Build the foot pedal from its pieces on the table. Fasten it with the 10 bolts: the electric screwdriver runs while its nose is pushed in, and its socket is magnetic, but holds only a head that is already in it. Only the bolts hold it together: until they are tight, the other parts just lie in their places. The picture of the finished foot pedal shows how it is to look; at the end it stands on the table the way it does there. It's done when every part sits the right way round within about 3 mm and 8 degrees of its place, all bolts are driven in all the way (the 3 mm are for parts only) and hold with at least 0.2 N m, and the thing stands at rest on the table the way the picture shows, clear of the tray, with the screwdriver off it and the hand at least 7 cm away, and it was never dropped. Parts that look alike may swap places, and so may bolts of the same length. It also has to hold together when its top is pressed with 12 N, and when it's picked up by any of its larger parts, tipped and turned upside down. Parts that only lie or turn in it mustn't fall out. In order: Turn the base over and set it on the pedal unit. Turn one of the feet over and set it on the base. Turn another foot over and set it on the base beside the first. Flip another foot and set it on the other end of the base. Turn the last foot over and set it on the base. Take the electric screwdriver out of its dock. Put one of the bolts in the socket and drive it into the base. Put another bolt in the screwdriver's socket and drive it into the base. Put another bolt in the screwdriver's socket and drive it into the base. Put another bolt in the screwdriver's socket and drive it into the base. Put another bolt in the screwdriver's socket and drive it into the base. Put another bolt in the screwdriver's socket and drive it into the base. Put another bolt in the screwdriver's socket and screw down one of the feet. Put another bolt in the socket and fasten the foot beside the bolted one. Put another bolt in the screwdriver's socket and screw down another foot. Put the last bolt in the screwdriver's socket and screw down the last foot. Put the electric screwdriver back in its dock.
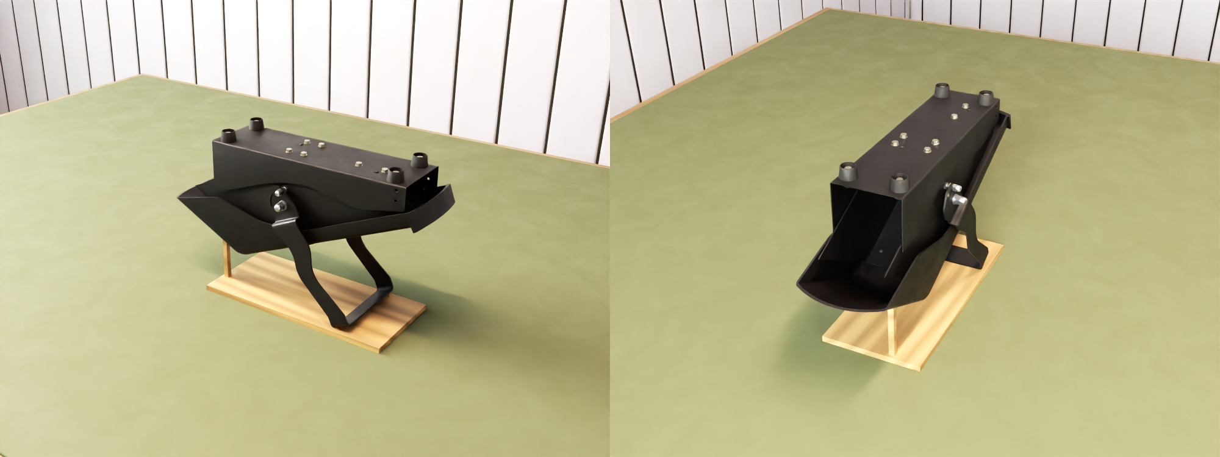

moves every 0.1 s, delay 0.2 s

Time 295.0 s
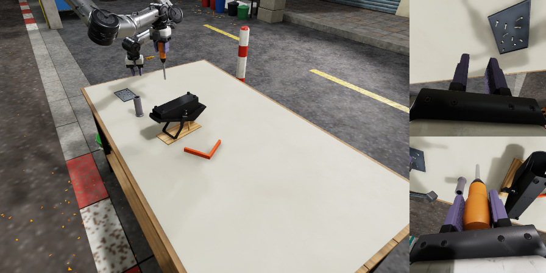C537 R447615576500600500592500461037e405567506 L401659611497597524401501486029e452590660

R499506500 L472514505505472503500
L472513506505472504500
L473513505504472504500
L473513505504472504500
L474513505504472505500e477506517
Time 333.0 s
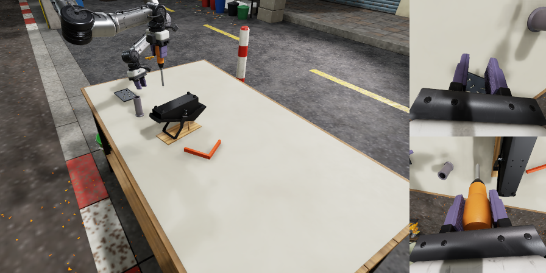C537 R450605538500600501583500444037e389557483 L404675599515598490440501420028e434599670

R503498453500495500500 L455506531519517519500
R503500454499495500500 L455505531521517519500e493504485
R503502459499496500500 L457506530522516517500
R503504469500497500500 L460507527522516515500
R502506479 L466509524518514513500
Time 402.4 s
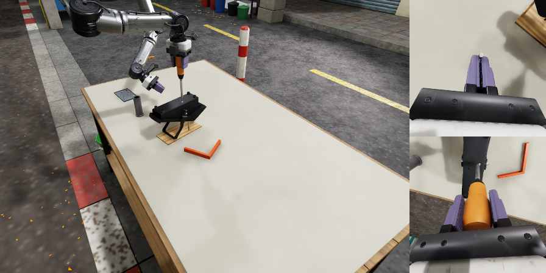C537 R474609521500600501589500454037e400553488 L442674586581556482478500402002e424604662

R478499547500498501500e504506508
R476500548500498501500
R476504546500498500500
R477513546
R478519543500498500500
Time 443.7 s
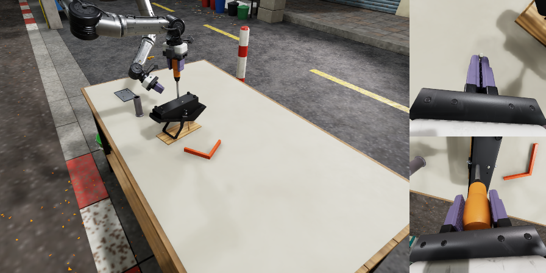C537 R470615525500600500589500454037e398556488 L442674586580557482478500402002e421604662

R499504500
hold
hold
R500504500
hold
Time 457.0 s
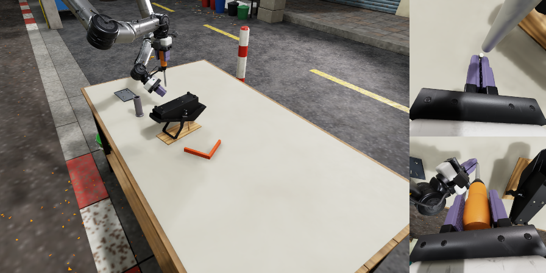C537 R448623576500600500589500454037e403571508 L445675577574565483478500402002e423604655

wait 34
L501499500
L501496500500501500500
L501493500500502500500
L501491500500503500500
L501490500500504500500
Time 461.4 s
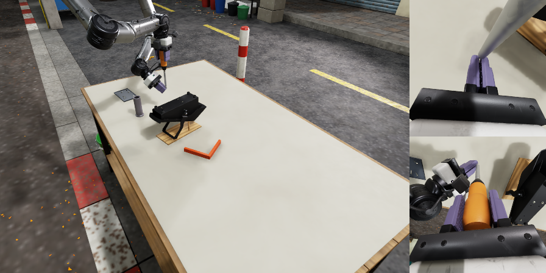C537 R448623576500600500589500454037e403571508 L446669577572566479473500404002e426603660

L500499499500495500500
L500499499500494500500
L499499500500494500500
L499499500500494500500
hold
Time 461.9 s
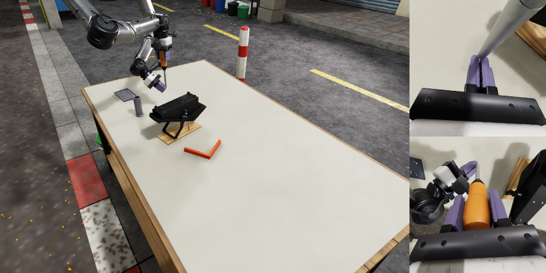C537 R448623576500600500589500454037e403571508 L446668577574566485481500402002e425603658

L500499500500501500500
L501499501500504500500
L501499501500504500500
hold
L500499499500501500500
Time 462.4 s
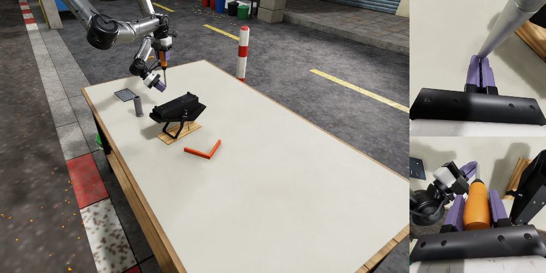C537 R448623576500600501589500454037e403571508 L445668577574566486482500402002e424603657

hold
hold
L500500500
hold
hold
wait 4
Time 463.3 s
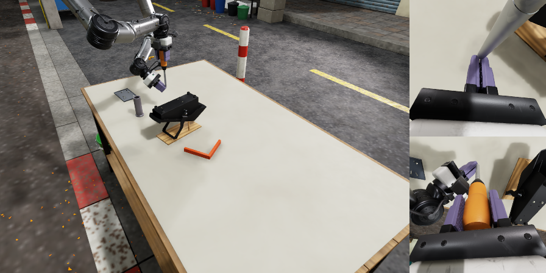C537 R448623576500600500589500454037e403571508 L445668577574566485480500402002e425603658

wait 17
L500500500500500500514
L500500500500500500508
hold
hold
hold
hold
L500500500500500499519
R500497500 L497500501
R500493499 L492501501
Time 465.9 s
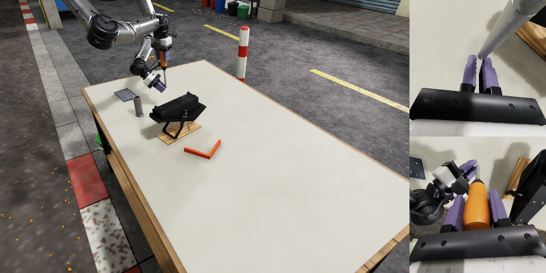C537 R448623576500600500589500454037e403571508 L445668577574566485480500402009e425603658

R502487495 L484501504501501502500
R505483487 L477502506501504504500
R509480476 L471504511503509508500e500499517
R513479467 L468505516505514512500
R517479460 L466505519507519516500
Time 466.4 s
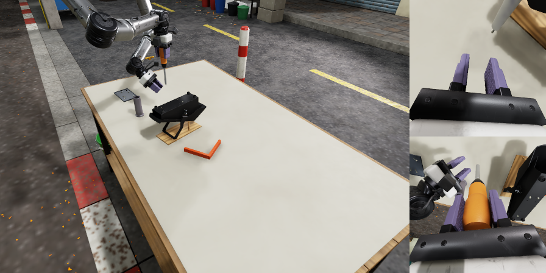C537 R449618573500600500589500454037e404568506 L437669579571569483476500403028e422604660

R518479458 L462507522508521519500e513492527
R518481458 L461507523510522519500
R517483459 L463506522511521518500
R517487458 L463506521512521517500
R516492457 L463507522513521516500e513495503
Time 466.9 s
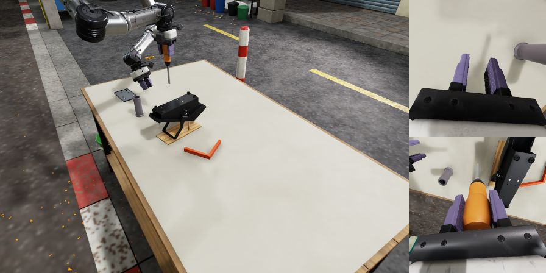C537 R457607551500600501589500454037e401559494 L418672591539589475443502418028e427601673

R516496456 L462507525516522515500
R515499460 L462506527517523514500
R511503470 L461506527518522512500
R508505480 L464506527518521510500e501503486
R505506485 L466505526519521509500
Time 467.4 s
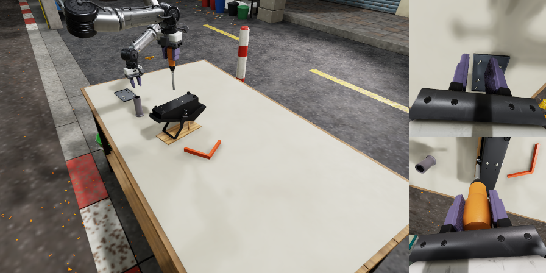C537 R465605529500600501589501454037e397553486 L398675605506600493415502447028e432599675

R504506488 L467504525520521508500
R502504492 L465505526521522506500
R500502496 L465506527522522504500
R500500499 L469506526521521502500
L473506522519519501500e479507475
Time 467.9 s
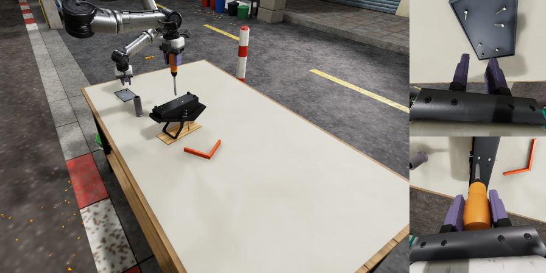C537 R467608523500600501589500454037e396553485 L379678620498596529401502485028e429602666

L481509516514514501500
L489511509508508501500
L495510505504504500500
L499506502501501500500
L500503500
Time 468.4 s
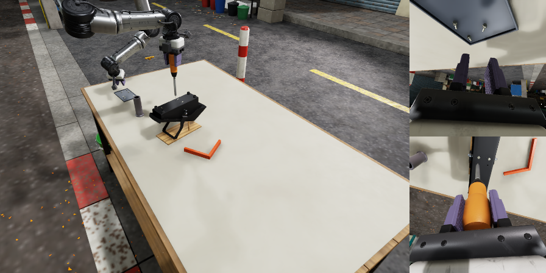C537 R467608523500600500589500454037e395553485 L369682629507585552401501511028e418605656

L501501500
hold
hold
hold
hold
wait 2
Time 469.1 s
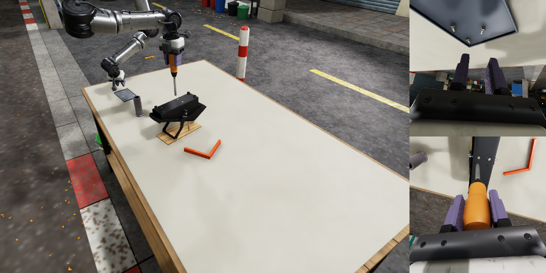C537 R467608523500600500589500454037e395553485 L369683629507585552401501511028e417605655

hold
hold
hold
hold
hold
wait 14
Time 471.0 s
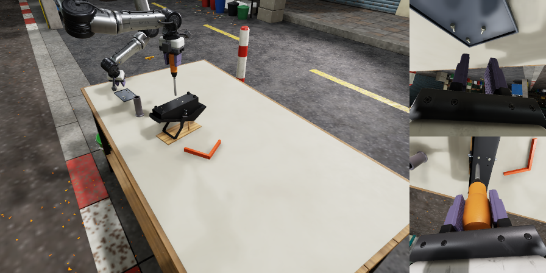C537 R467608523500600500589500454037e395553485 L369683629507585552401501511028e417605655

hold
hold
hold
hold
hold
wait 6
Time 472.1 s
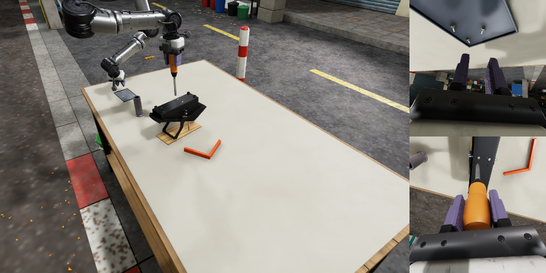C537 R467608523500600500589500454037e395553485 L369683629507585552401501511028e417605655

hold
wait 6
L500500500500500500482
R500500499 L500502500
R500501499 L501505500
R499504498 L501509500500499500500
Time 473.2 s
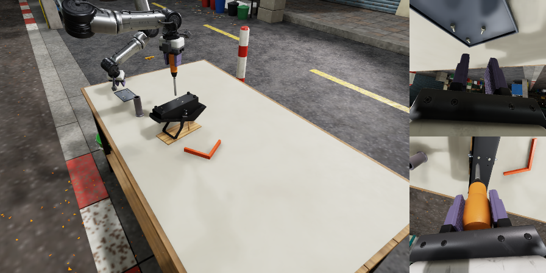C537 R467608523500600500589500454037e395553485 L369684629507585552401501511027e417605655

R500505498 L500511499
R500505498 L499513499500499500500
R500504499 L500513499500499500500
R499503499 L500511500
R499502500 L500509500
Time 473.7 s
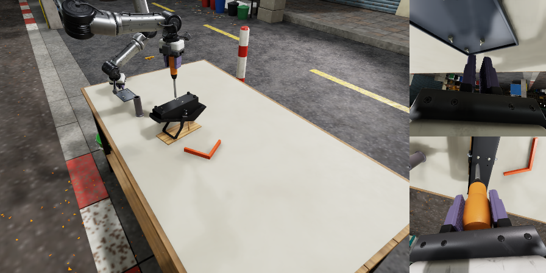C537 R467611522500600500589500454037e395554485 L369689629506585552401501510010e415606654

R500502500 L500508499
R500502500 L500506499
L500504500
L500502500500499500490
hold
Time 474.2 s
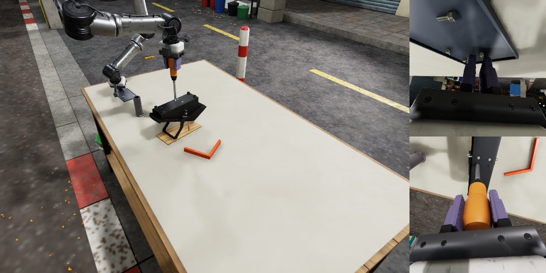C537 R466612522500600500589501454037e395555485 L369693629506585552400501510010e412606652

hold
hold
hold
hold
hold
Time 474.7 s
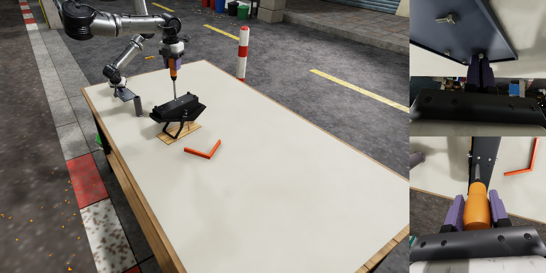C537 R466612522500600500589500454037e395555485 L369694629505585552400501509001e412606652

hold
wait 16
R500500500
L500498500
R500501500 L500494500
R500501500 L502488500
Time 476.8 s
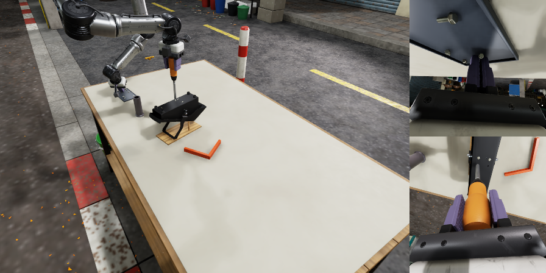C537 R466612522500600501589500454037e395555485 L369693629505585552400501509002e412606652

R500502500 L504484499498499500500
R500502500e501498500 L510485495494495499500
R500503500 L517489490490490499500
R500502500 L524493484485485499500e527493520
R500504500 L529495480481482498500
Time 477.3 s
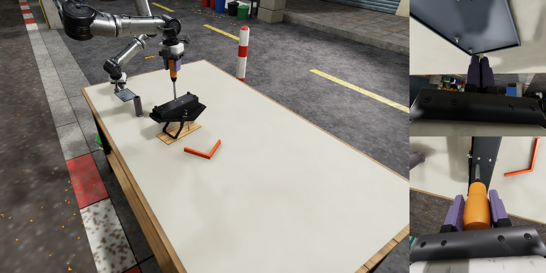C537 R466614522500600500589500454037e395555485 L371687628504588547400502504002e417605656

R500505500 L534495478479481497500
R500505500 L535495478478480495500
L536495478479480493500
R499504500 L535495478480481492500e510492520
L534495478481481491500
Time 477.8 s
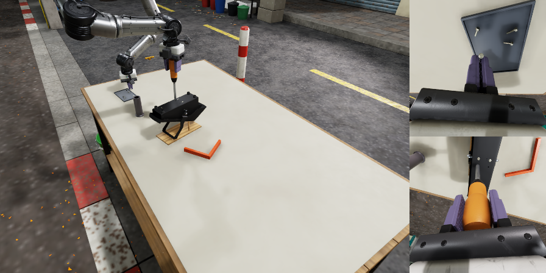C537 R467614522499600501589501454037e395555485 L388684616498599513405502469002e429601669

L534495478482481490500
R499504500 L533495480483481489500
L534494480483481487500e493501509
R499504500 L536494480484480484500
L538493480485480483500
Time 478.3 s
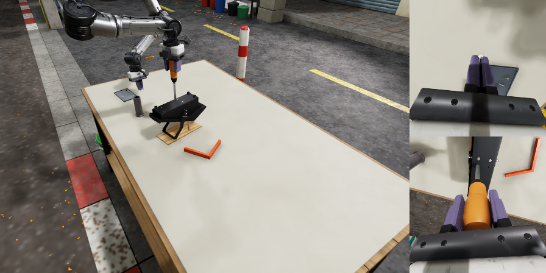C537 R467615522499600501589501454037e395555486 L406681604516597482422501437002e431599678

R499504500 L537493481486480483500
L536493483488480482500e487506489
L535493483489481482500
L535493483491481481500
R500504500 L534492484492481481500
